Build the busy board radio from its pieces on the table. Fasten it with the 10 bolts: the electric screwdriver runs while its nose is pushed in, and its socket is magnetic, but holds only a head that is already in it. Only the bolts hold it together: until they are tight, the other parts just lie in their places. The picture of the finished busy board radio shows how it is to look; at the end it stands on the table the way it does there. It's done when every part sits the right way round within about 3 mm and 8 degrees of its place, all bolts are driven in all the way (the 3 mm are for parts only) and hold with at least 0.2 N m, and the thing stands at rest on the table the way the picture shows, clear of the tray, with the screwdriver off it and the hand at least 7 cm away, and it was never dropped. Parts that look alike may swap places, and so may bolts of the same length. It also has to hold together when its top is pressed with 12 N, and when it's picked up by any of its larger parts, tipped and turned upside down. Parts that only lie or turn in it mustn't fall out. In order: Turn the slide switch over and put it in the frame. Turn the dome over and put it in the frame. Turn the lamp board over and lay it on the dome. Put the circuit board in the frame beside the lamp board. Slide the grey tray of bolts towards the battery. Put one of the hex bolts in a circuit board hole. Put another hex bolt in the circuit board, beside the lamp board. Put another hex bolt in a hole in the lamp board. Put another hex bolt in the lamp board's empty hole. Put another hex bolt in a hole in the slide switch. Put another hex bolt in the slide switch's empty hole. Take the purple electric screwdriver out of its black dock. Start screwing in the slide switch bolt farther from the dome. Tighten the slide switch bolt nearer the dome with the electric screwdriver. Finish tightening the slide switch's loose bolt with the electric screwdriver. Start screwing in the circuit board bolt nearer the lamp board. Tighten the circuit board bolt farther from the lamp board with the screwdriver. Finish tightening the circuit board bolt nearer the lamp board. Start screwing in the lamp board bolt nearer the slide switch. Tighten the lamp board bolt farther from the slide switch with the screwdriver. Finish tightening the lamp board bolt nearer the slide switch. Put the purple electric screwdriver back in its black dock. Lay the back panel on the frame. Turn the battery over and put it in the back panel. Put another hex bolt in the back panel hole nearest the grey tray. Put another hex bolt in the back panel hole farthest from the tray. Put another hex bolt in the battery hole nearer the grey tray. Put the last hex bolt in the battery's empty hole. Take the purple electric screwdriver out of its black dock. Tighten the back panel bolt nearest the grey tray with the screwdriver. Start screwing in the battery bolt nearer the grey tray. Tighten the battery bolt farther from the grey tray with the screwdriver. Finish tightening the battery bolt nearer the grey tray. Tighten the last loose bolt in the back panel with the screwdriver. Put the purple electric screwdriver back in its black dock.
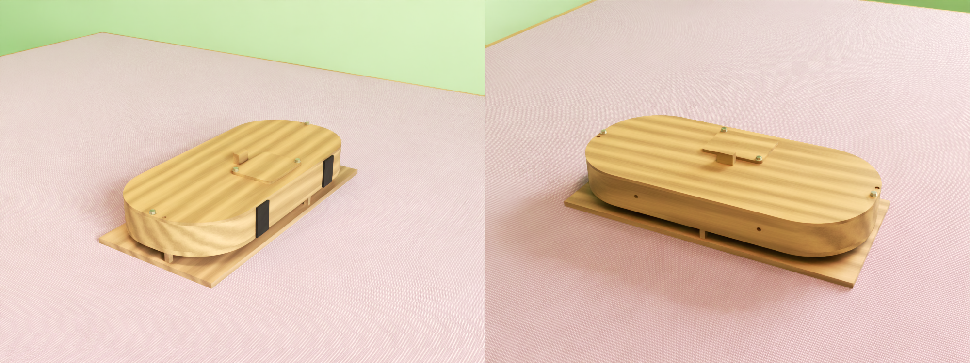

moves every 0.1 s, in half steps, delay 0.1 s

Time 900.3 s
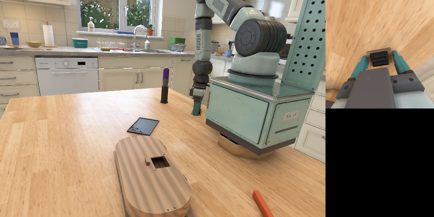C520 R552591492500600500530500595073e548450493

R500500500500500500497
R502502499500500500497
R502502499500500500497
hold
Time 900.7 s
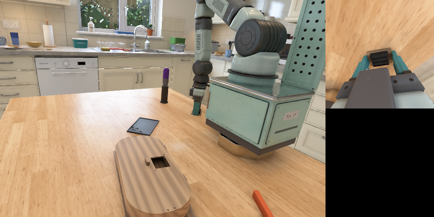C520 R552591492500600500530500595067e548450493

R500500500500500500497
hold
R500500500500500500497
hold
hold
Re490502497
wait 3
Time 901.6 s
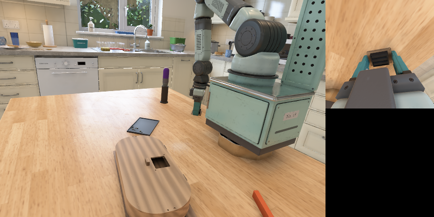C520 R552591492500600500530500595067e547450493

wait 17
R500498500
R500492500
R498486505
R495482515
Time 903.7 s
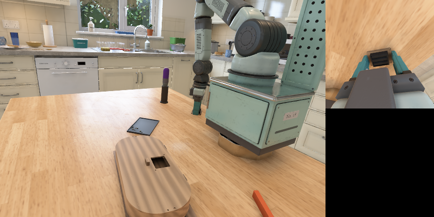C520 R552589492500600500530500595067e548449492

R491482522
R489486523
R488496521
R488504521
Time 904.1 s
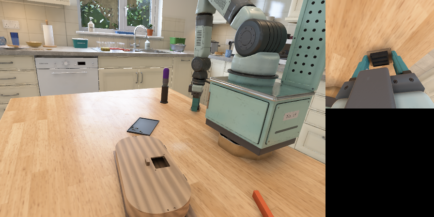C520 R550586496500600500530500595067e550446491

R492508513
R494508508
R498506501
hold
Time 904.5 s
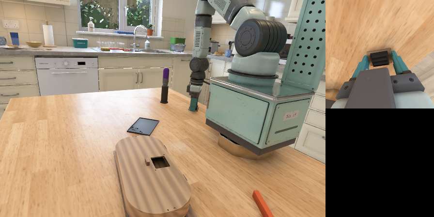C520 R548588499500600500530500595067e550448492

hold
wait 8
R500502500500500500490
R500502500500500500490
R500504500500500500490
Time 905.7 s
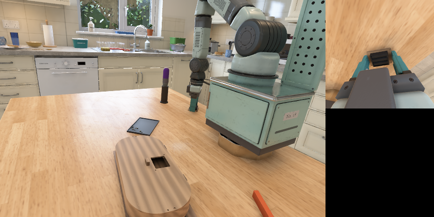C520 R548588499500600500530500595066e550448493

R500508500
R500510500
R498508501
R497506499500500500514
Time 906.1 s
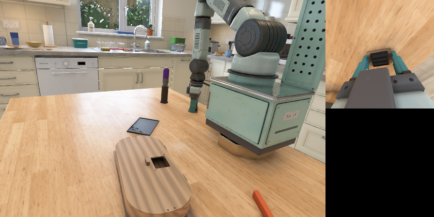C520 R548590499500600500530500595066e549450493

R499504498500500500505
hold
R500500500
R500500500500500500513
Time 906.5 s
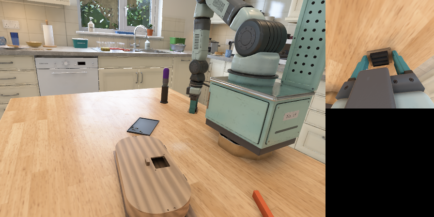C520 R548591498500600500530500595071e548450494

hold
hold
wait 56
R500498500
R500490500
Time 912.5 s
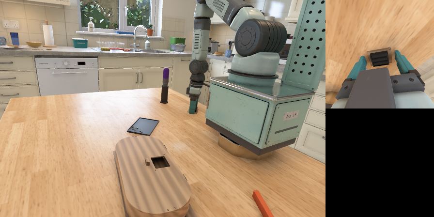C520 R548591498500600500530500595084e548450494

R500478500499502498500
R501466502499504498500
R500456500495510498500
R503454497490522495500
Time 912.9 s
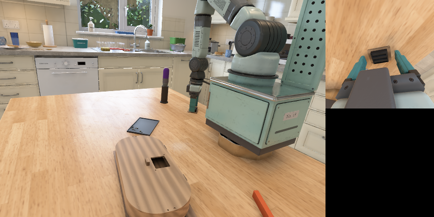C520 R548587498501600500531500595084e550447491

R504456494484536491500
R504468492477550489500
R503482490470560487500
R505490490466568489500
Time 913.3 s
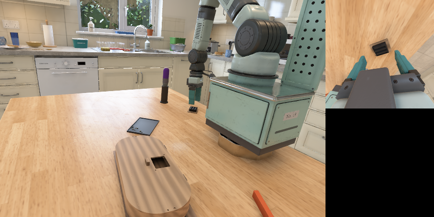C520 R549578497505599485558509581084e558441490

R502492489464572489500
R500494489465570491500
R499496492464570494500
R499494492463572496500
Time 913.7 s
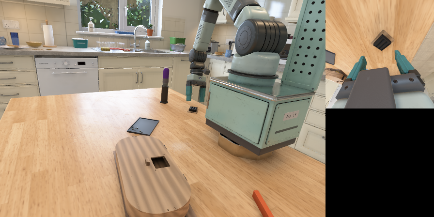C520 R549576495500593463587518546084e563444494

R497494492463572498500
R494494494466572499500
R494496496466574501500
R495496498468574505500
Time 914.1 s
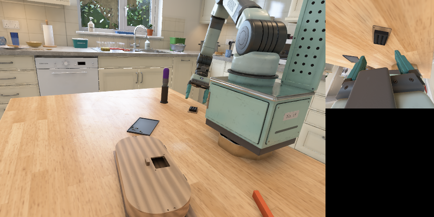C520 R548575494477581446597521491084e574451500

R494496500469576507500
R494496502471574508500
R495496504474576509500e599524497
R496496506476576511500
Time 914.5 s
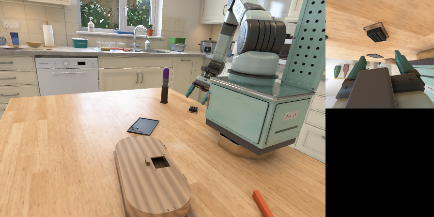C520 R547574494441566453572516432084e594457502

R497496510479576512500
R500496511483578510500
R500498513484578510500
R502502512487574511500e595536468
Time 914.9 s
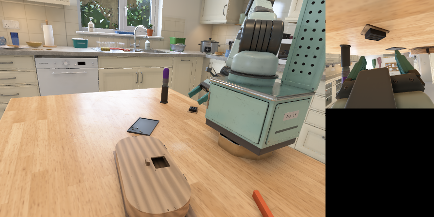C520 R546573496420556479531508405084e611461499

R504506511489570510500e562536482
R506516511494556506500e527536499
R505526509495544504500e508540510
R502532506498526501500e488538519
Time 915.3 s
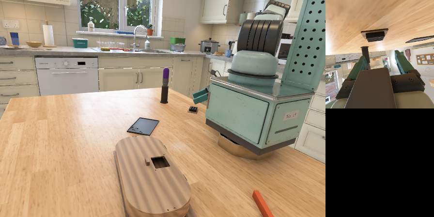C520 R547575498415550515483501401084e625469495

R501532502498514501500e475532524
R501526502e471522521
R500516500
R500508500e488504508
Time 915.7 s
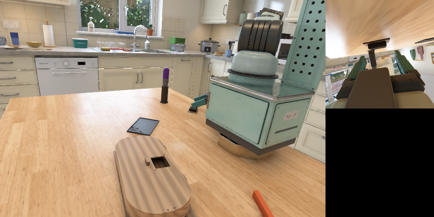C520 R547581499417550525470499405084e621475499

hold
hold
hold
hold
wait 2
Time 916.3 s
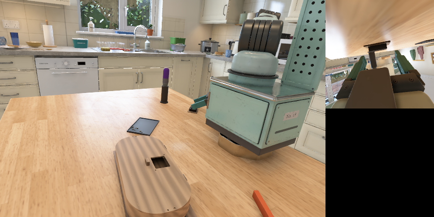C520 R547582499417550525470499404084e620476500

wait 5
R500502500
R500506500502500499500
R500514500
R498520501
R497522499
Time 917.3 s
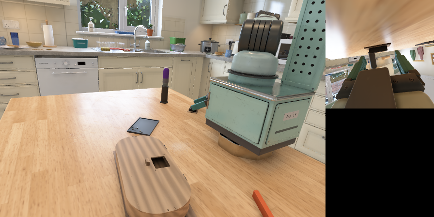C520 R547584499417550526470500404084e620477500

R498518501
R500510500
R500504500
hold
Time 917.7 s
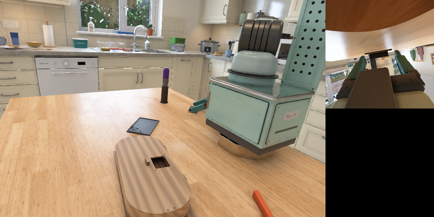C520 R547587499417550526470500404084e619481501

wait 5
R500502500
R500506500
R500508500
hold
R502502499
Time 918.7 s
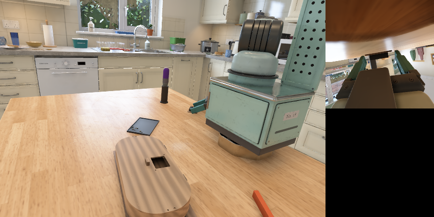C520 R547588499417550526470500404084e619482501

hold
R502504499500500500497
hold
R500502500
R500502500499500498497
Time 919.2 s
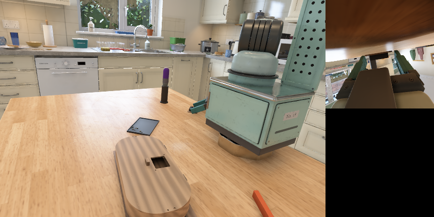C520 R547588499417549526470500404081e620483501

R500502500499500498497
R500502500499500498497
hold
R500502500500500500497
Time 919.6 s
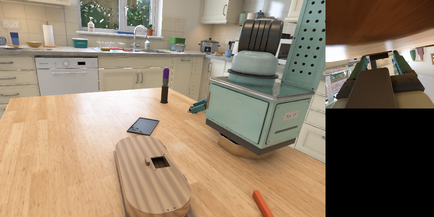C520 R547588499417550526470500404077e619482501

hold
R500500500500500500497
hold
R500500500499500498497
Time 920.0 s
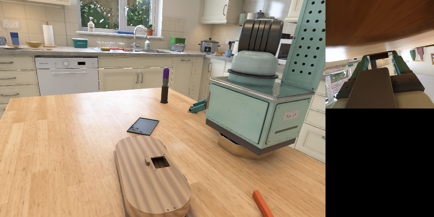C520 R547588499417550526470500404071e620482501

hold
R500500500500500500497
hold
R500500500500500500497
R500502500
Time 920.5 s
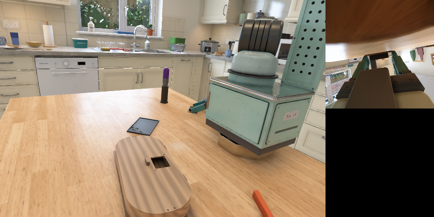C520 R547588499417550526470500404067e619482501

hold
R500502500500500500497
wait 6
Re311490561
hold
hold
hold
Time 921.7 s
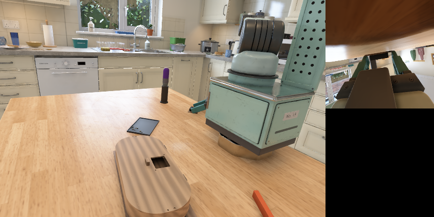C520 R548588498417550526470500405067e601481508

R500502500500500500497
R498502501
hold
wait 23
R498496501
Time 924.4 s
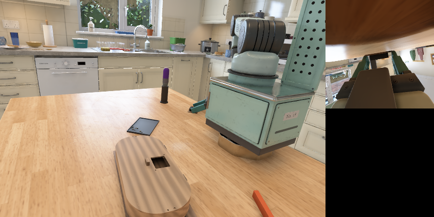C520 R547588499417550526471500404067e596481509

R498490501
R498480501498498494500
R497474499493492486500
R499470496488484472500
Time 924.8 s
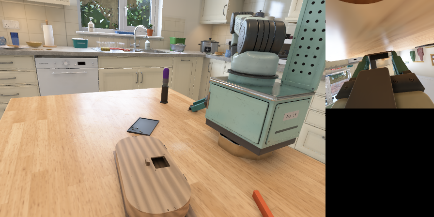C520 R547585499418552524471500404067e595478508

R499470492483476459500
R499476490477470442500
R498484488475464430500
R501490491478468427500
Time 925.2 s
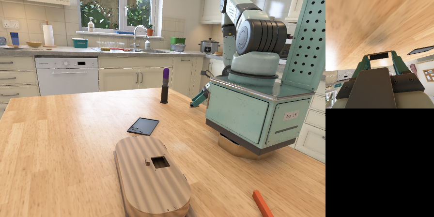C520 R547580497438578502488493401067e577456502

R502494495485472429500
R504496499490474429500
R504498501495476432500e340498421
R504498501498478429500e326522405
